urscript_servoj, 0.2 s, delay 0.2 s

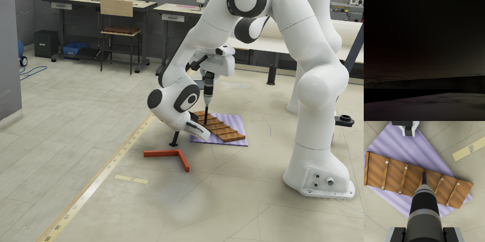R joints 47 12 -1 122 0 46 -14, 452 49 212, 0 -1 -100, 87 -50 0, 37. L joints 20 34 -7 126 61 62 20, 473 154 21, -41 -64 -65, 84 -54 0, 0. Camera 202 1715 701, 19 -91 -37, -97 -23 7
servoj([0.8228, 0.2070, -0.0148, 2.1325, -0.0031, 0.8059, -0.2384]) # right
rq_move(138) # right
servoj([0.3490, 0.5976, -0.1298, 2.1978, 1.0582, 1.0765, 0.3475]) # left
rq_move(255) # left

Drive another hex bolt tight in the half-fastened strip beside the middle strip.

servoj([0.8097, 0.1763, -0.0179, 2.1211, 0.0002, 0.8480, -0.2556]) # right
rq_move(255) # right
servoj([0.3499, 0.6101, -0.1272, 2.1965, 1.0625, 1.0688, 0.3433]) # left
rq_move(254) # left
